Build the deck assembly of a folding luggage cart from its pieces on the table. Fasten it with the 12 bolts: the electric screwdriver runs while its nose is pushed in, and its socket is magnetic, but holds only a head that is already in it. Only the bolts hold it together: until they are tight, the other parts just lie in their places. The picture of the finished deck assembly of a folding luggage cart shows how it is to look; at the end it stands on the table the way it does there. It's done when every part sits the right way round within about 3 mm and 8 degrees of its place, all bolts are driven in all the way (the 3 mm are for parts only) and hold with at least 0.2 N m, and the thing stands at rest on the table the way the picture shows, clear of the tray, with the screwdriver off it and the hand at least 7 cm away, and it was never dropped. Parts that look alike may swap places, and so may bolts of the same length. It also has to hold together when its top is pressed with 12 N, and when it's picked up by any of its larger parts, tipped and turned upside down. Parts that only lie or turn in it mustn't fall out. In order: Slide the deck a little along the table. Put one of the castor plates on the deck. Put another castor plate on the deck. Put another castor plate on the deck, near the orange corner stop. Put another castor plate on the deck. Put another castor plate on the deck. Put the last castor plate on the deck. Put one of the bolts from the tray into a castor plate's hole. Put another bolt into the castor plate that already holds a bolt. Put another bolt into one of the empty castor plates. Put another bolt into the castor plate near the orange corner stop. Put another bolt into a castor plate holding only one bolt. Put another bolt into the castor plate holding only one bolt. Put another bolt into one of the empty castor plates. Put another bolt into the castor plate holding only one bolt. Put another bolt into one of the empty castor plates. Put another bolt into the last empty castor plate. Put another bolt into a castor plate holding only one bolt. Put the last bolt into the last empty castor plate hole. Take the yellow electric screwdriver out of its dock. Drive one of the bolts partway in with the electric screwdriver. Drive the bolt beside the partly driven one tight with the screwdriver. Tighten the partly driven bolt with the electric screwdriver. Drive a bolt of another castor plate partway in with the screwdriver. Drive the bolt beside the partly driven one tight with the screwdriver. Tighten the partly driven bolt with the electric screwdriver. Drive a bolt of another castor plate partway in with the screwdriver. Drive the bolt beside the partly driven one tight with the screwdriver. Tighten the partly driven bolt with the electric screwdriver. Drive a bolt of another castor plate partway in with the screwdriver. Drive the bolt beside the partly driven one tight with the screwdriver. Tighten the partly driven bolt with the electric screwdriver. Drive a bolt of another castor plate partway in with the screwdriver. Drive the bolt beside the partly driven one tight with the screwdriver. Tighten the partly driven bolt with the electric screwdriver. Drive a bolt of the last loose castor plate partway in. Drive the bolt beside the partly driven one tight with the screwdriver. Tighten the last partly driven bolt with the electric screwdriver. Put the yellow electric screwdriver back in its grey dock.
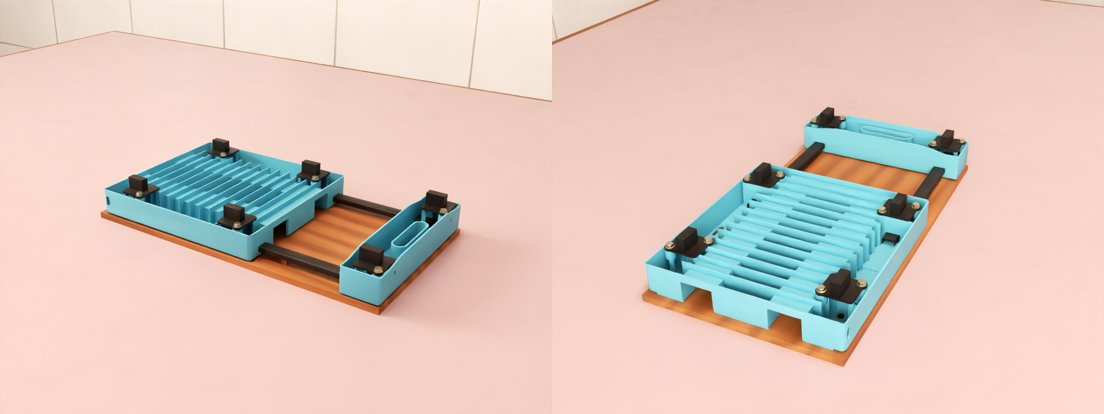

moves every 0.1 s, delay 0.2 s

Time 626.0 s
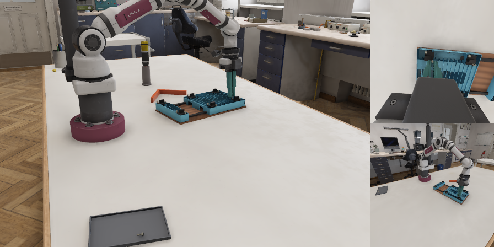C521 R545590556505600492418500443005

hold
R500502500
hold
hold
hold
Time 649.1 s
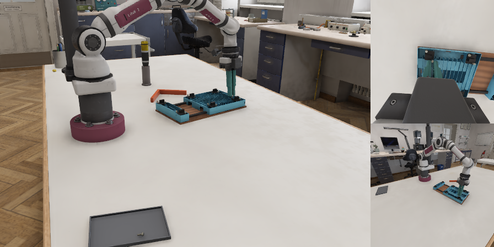C521 R545590556505600492418500443005

hold
R500501500
R500501500
R500502499
hold
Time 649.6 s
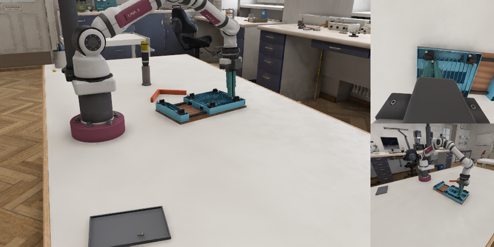C521 R545590556505600492418500443005

hold
hold
R501503499
hold
hold
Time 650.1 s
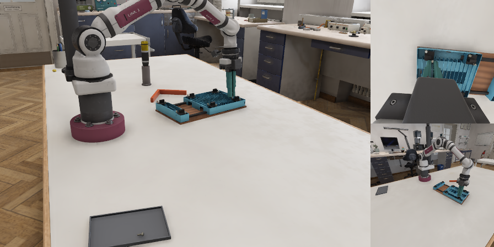C521 R545590556505600492418500443005

hold
R500502500
R500501500
hold
hold
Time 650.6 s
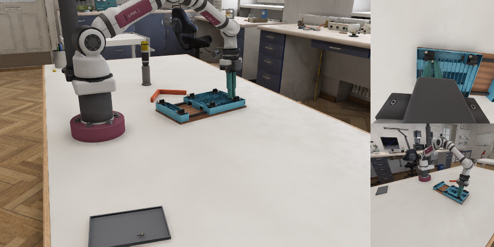C521 R545591556505600492418500443005

hold
hold
hold
hold
hold
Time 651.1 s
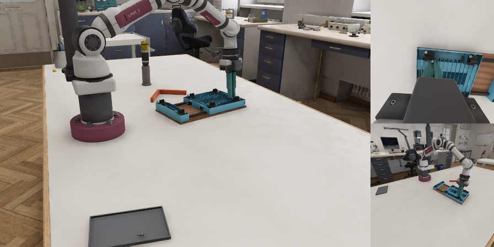C521 R545591556505600492418500443005

hold
hold
hold
hold
R500501500
R500502500
R500502500
R500502500
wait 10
R500502499
hold
R500502498
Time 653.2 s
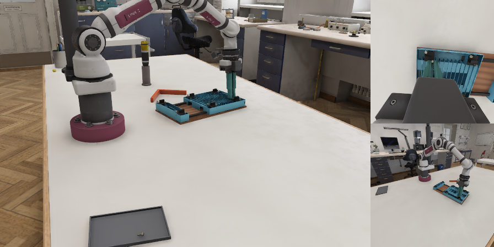C521 R545592556505600492418500443005

hold
hold
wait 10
R500502497
hold
hold
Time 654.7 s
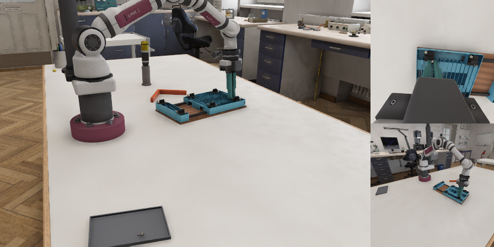C521 R545592556505600493418500443005

hold
hold
hold
hold
hold
